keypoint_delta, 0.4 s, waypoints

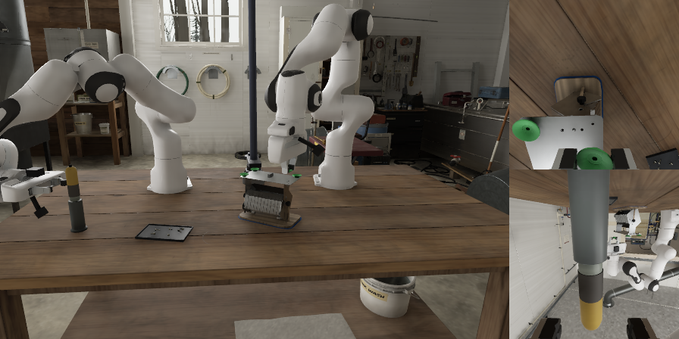R -605 337 1017, 99 1 -17, 17 -1 99, 56. L 106 278 1033, -1 100 0, -51 0 -86, 28. Camera 473, 0 27 96, 100 -1 0

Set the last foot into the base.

R500500500 L498512494521500537493497489
